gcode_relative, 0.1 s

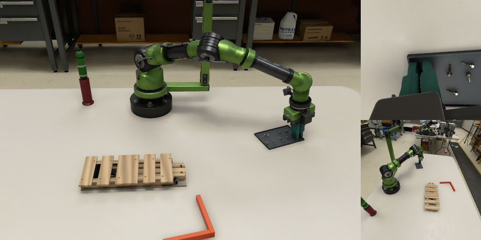R 223 528 17, -6 14 -99, 38 -91 -15, 6. Camera 1177 86 723, -83 2 -56, 3 100 0

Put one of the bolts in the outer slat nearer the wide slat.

G91 G1 X0.1 Y0.0 Z5.7 A0.0 B0.0 C0.0 S4.7
